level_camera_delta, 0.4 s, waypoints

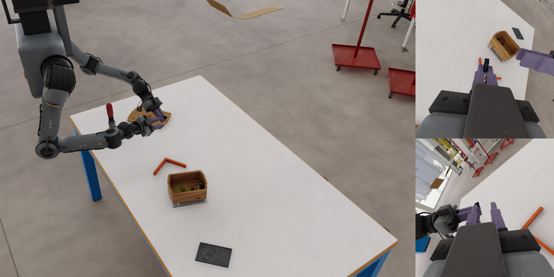R -216 1246 1608, 67 29 68, 49 52 -70, 28. L -206 1287 1695, 61 52 -59, -57 -22 -79, 9. Base. Camera 2277, 2 64 77, 100 -3 0

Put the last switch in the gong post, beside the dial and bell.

R512512521500495497500 L505503472495511502497 B500500500
